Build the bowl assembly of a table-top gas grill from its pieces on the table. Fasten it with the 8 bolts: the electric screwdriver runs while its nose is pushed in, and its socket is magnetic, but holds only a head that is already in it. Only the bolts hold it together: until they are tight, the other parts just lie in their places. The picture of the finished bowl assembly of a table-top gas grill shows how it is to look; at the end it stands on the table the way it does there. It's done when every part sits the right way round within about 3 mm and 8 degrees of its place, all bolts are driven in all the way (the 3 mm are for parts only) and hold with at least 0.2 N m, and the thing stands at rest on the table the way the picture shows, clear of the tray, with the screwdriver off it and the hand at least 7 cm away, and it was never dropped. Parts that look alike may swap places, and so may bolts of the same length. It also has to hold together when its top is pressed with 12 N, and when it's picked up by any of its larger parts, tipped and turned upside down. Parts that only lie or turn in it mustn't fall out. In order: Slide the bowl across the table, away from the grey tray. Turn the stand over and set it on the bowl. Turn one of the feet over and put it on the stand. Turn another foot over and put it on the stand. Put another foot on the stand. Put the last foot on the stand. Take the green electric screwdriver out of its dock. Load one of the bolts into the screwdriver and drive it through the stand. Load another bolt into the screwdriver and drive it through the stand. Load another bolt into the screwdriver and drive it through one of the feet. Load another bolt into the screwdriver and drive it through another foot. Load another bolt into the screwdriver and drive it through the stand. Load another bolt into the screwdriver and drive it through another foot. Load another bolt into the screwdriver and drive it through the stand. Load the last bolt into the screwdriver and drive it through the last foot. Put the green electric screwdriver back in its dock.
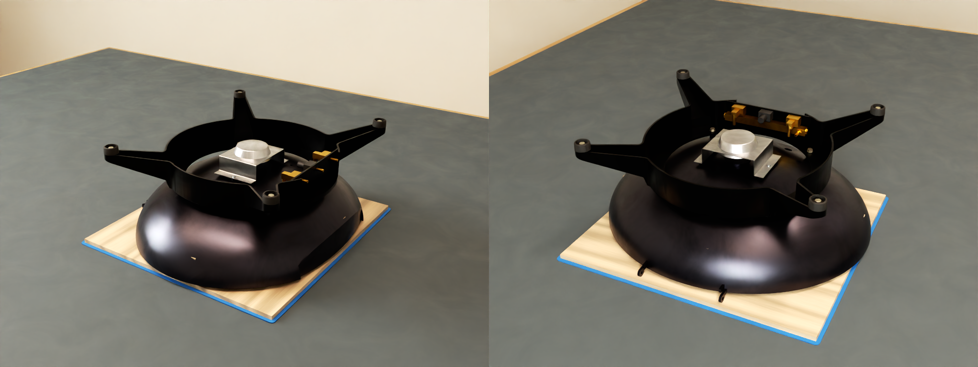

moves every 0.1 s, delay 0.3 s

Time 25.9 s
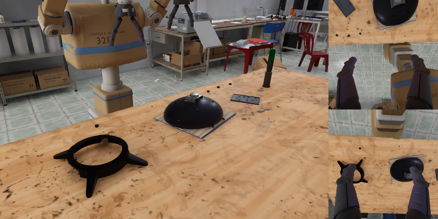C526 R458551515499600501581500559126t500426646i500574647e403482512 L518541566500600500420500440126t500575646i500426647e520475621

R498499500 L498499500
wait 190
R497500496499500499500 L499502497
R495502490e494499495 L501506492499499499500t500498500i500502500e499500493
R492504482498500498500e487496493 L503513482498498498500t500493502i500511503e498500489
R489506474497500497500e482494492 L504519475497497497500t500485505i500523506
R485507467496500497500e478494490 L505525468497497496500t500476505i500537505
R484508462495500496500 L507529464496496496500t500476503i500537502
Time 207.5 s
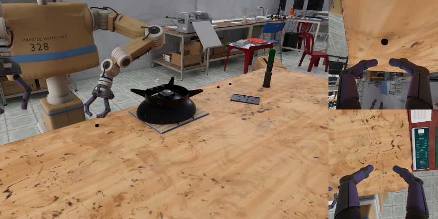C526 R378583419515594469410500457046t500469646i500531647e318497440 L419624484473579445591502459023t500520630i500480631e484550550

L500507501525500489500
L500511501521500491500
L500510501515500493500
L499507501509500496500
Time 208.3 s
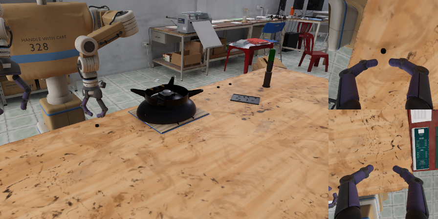C526 R378583419515594469410500457046t500469646i500531647e318497440 L420626485499600500592501460023t500520630i500481631e456534519

hold
hold
hold
hold
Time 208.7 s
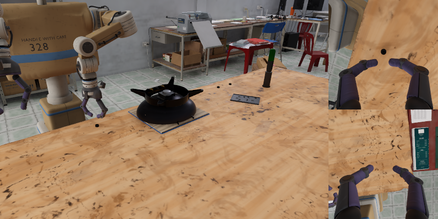C526 R378583419515594469410500457046t500469646i500531647e318497440 L420627485500600501592501460023t500520630i500481631e455534519

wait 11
L500500501
L501503502
L501508503
L501514504499500500500
L501518504
L501517503
L501514503
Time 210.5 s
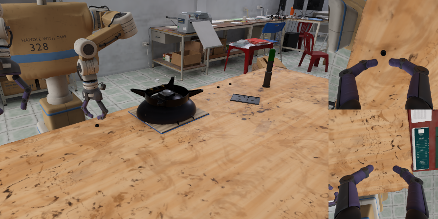C526 R378583419515594469410500457046t500469646i500531647e318497440 L421629485500600501592500460023t500520630i500481631e455535519

L500510502
L500505501
L500501501
hold
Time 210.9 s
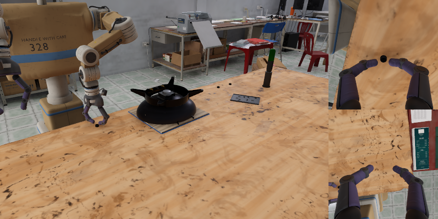C526 R378583419515594469410500457046t500469646i500531647e318497439 L421635486500600500592500460023t500520630i500481631e455540519

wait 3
L500499501
L500500501
L500501502
L500502502
L500502501
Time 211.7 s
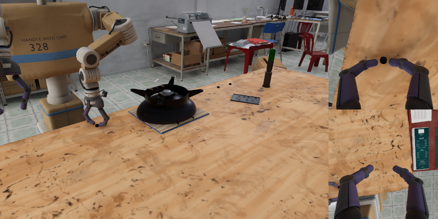C526 R378583419515594469410500457046t500469646i500531647e318497440 L421637486500600500592500460023t500520630i500481631e455541519

L500502501
L500501501
L500501501
L500499501
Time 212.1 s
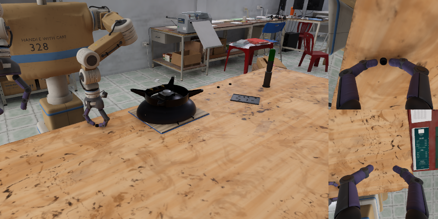C526 R378583419515594469410500457046t500469646i500531647e318497440 L421638486500600500592500460023t500520630i500481631e454542519

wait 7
L500500502t500496500i500504500
Li500505500
Lt500496500
Lt500497500i500505500
Lt500497500i500505500
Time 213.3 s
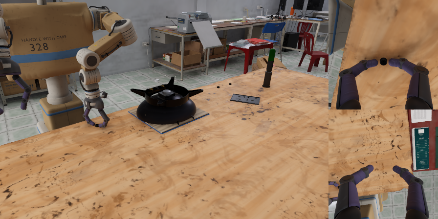C526 R378583419515594469410500457046t500469646i500531647e318497439 L421639486500600500592500460021t500519630i500481630e454542519

Lt500501500i500501500
Li500501499
L500500501
Lt500499500i500502500
Li500502500
hold
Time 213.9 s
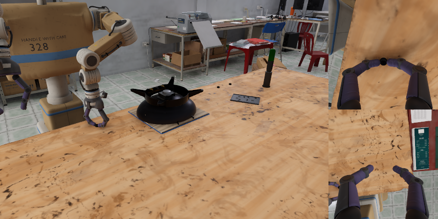C526 R378583419515594469410500457046t500469646i500531647e318497439 L421639486500600500592500460013t500516630i500486630e454542519

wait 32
L500499502
L500497502
L500493502
L500487502
L503480502500499500500t500498499i500502499
L507476503500497499500
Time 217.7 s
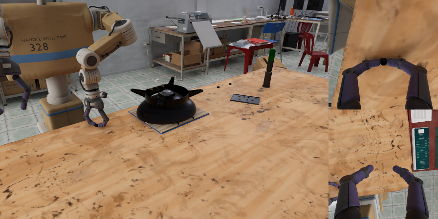C526 R378583419515594469410500457046t500469646i500531647e318497439 L421639486500600500592500460013t500516630i500486630e454542519

L516472506500495499500e512478507
Re502501500 L524471509500492498500e517472511
L532472513500488498500
L536475518501486498500e523474520
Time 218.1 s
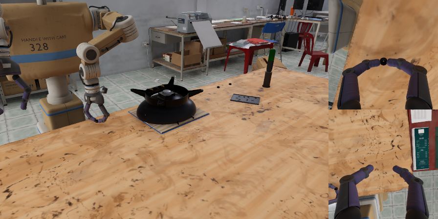C526 R378583419515594469410500457046t500469646i500531647e318497439 L422633486500600500592500461013t500516630i500486630e456538520

L537473520501485499500e523471523
L533475523501484499500
L530475525500484499500e521478527
L528477527500484499500e519477529
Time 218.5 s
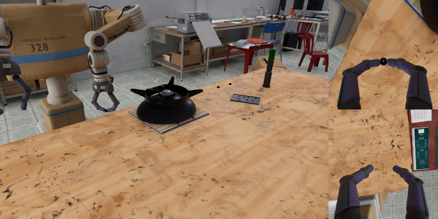C526 R378583419515594469410500457046t500469646i500531647e318497440 L434621491503600499597497476013t500516630i500486630e465527526

L527475530500483500500
L523475532500482501500
L519476536500482502500
L515478536500483502500e516488539
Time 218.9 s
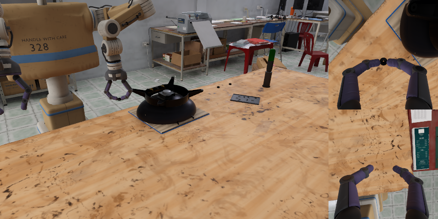C526 R378584419515594469410500457046t500469646i500531647e318497440 L446612499504600500600496496013t500516630i500486630e474517537

L511485532500485502500
L507493525500487502500
L504503516501491501500t500499500
L502509509501495501500
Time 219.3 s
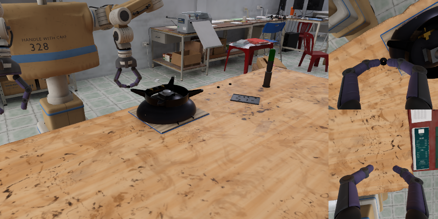C526 R378583419515594469410500457046t500469646i500531647e318496440 L456602514502600500597498523013t500516630i500486630e483511554

L500510503
L499507501
hold
L499500501
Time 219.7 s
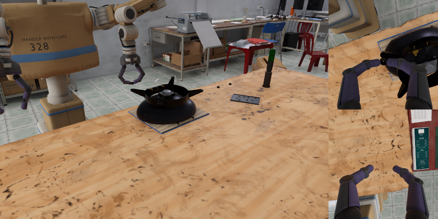C526 R378583419515594469410500457046t500469646i500531647e318496440 L458602521500600500593500536013t500516630i500486630e486512562

L499499500
hold
hold
hold
hold
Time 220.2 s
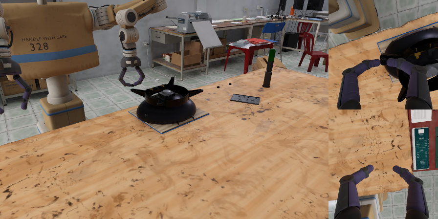C526 R378583419515594469410500457046t500469646i500531647e318496440 L458605521500600500593500537013t500516630i500486630e487513561

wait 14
Lt500498499
L499499501
L499501501
L499504501
L499504501t500499499
L499503500
L499503501
L499503501
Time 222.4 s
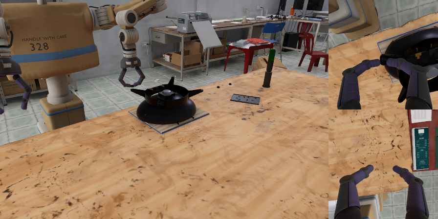C526 R378583419515594469410500457046t500469646i500531647e318496440 L458605521500600500593500537013t500515630i500486630e487514561

L499502501
hold
L499500501
hold
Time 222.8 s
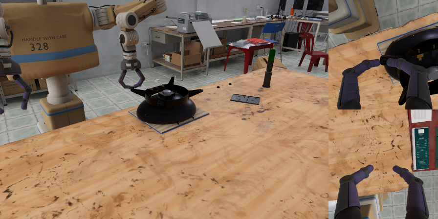C526 R378583419515594469410500457046t500469646i500531647e318496440 L458607521500600500593500537013t500516630i500486630e487515560

Lt500499500i500501500
Lt500501500i500499500
Lt500504500i500497500
Lt500504500i500496500
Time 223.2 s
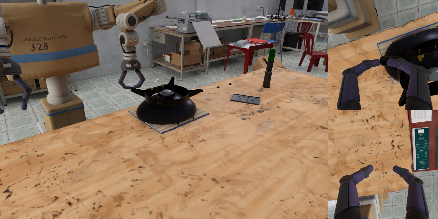C526 R378583419515594469410500457046t500469646i500531647e318496440 L458608521500600500593500537013t500516630i500486630e487516560

Li500496500
hold
hold
hold
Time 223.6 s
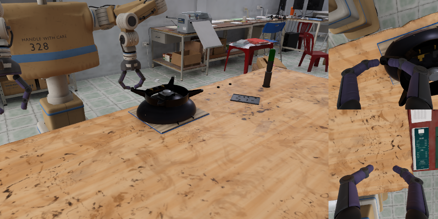C526 R378583419515594469410500457046t500469646i500531647e318496440 L458608521500600500593500537017t500518630i500485631e487516560

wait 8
L499498500
L499497500
L499495501
L499492501
L499485502503500500500
L499479503506500502500e492481496
